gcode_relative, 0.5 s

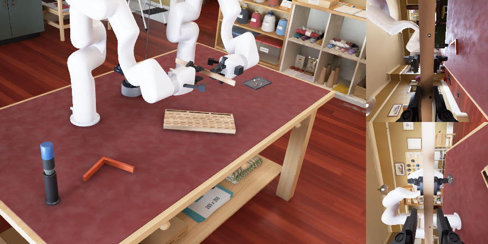R 431 -49 263, 1 100 0, 0 0 -100, 34. L 471 26 259, -1 -100 0, 0 0 -100, 20. Camera 1329 -1255 915, -53 68 -51, 76 65 8

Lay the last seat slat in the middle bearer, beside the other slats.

T1 G91 G1 X-6.2 Y20.7 Z-3.2 A0.4 B-0.7 C0.5 S34.0
T2 G91 G1 X0.0 Y0.0 Z0.0 A0.0 B0.0 C0.0 S15.1
